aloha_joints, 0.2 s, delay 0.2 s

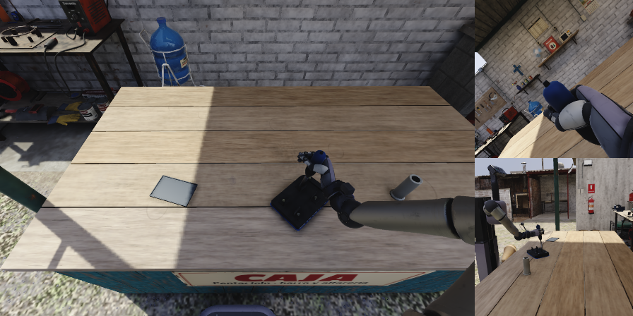R joints 117 59 14 111 -71 62 76, 524 -192 202, 49 87 9, 87 -50 5, 0, tips 12 40 101, 17 37 103, 4 39 102, -9 37 98. Torso joints 753. Base. Head 0 50. Camera 128 -2 662, 64 0 -77, 0 -100 0
[2.040, 1.035, 0.237, 1.944, -1.234, 1.091, 1.322, 0.00, 0.012, 0.040, 0.101, 0.017, 0.037, 0.103, 0.004, 0.039, 0.102, -0.009, 0.037, 0.098, 0.753, 0.000, 0.000, 0.000, -0.001, 0.871]

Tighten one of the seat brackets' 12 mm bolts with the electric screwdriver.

[2.017, 1.023, 0.246, 1.930, -1.231, 1.100, 1.323, 0.00, 0.024, 0.063, 0.087, 0.015, 0.014, 0.087, 0.004, 0.034, 0.099, -0.009, 0.037, 0.098, 0.753, 0.000, 0.000, 0.000, 0.000, 0.871]
